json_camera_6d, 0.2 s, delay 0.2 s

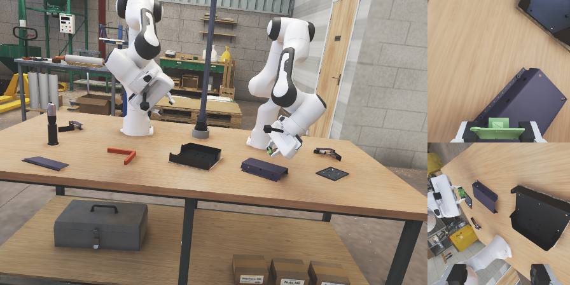R -194 -143 1260, 70 65 29, -69 53 49, 60. L 240 36 1311, -64 71 30, -20 -53 83, 37. Camera 527, 10 -95 -30
{"right": {"position": [-0.194, -0.143, 1.260], "rotation": [-0.168, 0.545, -0.821, -0.695, 0.525, 0.491], "gripper": 0.060}, "left": {"position": [0.240, 0.036, 1.311], "rotation": [-0.742, -0.466, -0.481, -0.204, -0.527, 0.825], "gripper": 0.037}}

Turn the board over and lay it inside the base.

{"right": {"position": [-0.163, -0.131, 1.292], "rotation": [-0.127, 0.658, -0.742, -0.491, 0.609, 0.624], "gripper": 0.060}, "left": {"position": [0.169, 0.001, 1.317], "rotation": [-0.612, -0.565, -0.554, -0.160, -0.597, 0.786], "gripper": 0.000}}
